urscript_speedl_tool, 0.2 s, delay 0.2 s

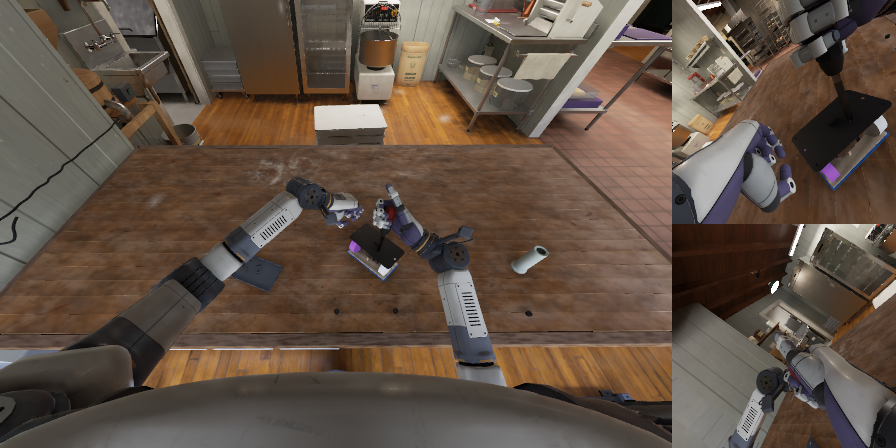R 78 411 349, -97 -20 -11, -8 -15 99, 0, tips 67 94 80, 22 43 77, 5 34 64, -11 32 61, -28 42 71. L 44 578 456, 16 99 0, -84 14 -52, 3, tips 18 -34 106, 18 -60 107, 6 -44 74, -10 -40 66, -21 -39 60. Base. Head 0 52. Camera 699, 0 79 61, 100 0 0

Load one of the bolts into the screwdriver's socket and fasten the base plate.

speedl(in_tool([-0.001, 0.011, -0.001, 0.00, 0.00, 0.00]), a=5) # right
rq_move(255) # right
set_thumb([0.000, 0.000, 0.000]) # right
set_index([0.000, 0.000, 0.000]) # right
set_middle([0.000, 0.000, 0.000]) # right
set_ring([0.000, 0.000, 0.000]) # right
set_little([0.000, 0.000, 0.000]) # right
speedl(in_tool([0.000, 0.000, 0.000, 0.00, 0.00, 0.00]), a=5) # left
rq_move(248) # left
set_thumb([0.000, 0.000, 0.000]) # left
set_index([0.000, 0.000, 0.000]) # left
set_middle([0.000, 0.000, 0.000]) # left
set_ring([0.000, 0.000, 0.000]) # left
set_little([0.000, 0.000, 0.000]) # left
set_base([0.000, 0.000, 0.00])
set_head([0.00, 0.00])
